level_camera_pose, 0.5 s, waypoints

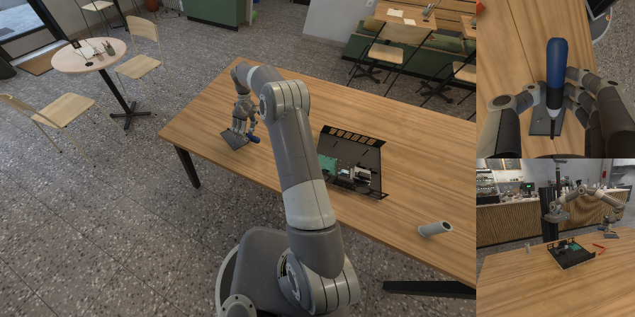R 42 688 606, 8 93 -36, -72 -20 -67, 26, tips 0 -26 175, 30 23 178, 0 23 178, -30 23 178. Base. Head 12 56. Camera 787, 0 83 56, 100 0 0
R511672402508593464428480433026t500500500i500500500m500500500r500500500 B500500500 E500500

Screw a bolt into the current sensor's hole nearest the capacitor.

R558658394553582478453507412011t500524490i500487495m500486495r500486495
